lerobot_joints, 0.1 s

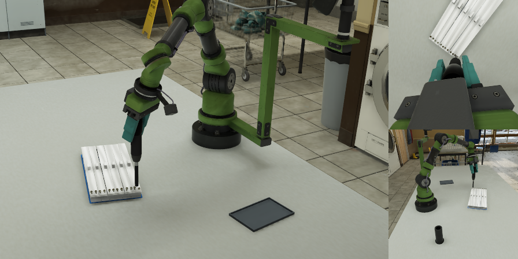R joints -32 28 8 81 -50 89 79, 411 229 953, 17 -27 -95, -85 -52 0, 37. Camera 950 1445 1538, -47 -79 -40, -87 50 3
{"j1.pos": -31.8, "j2.pos": 28.4, "j3.pos": 8.3, "j4.pos": 81.2, "j5.pos": -49.6, "j6.pos": 88.8, "j7.pos": 78.6, "grip.pos": 39}

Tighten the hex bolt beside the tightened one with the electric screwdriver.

{"j1.pos": -31.7, "j2.pos": 29.2, "j3.pos": 7.9, "j4.pos": 79.5, "j5.pos": -49.8, "j6.pos": 90.0, "j7.pos": 78.5, "grip.pos": 0}
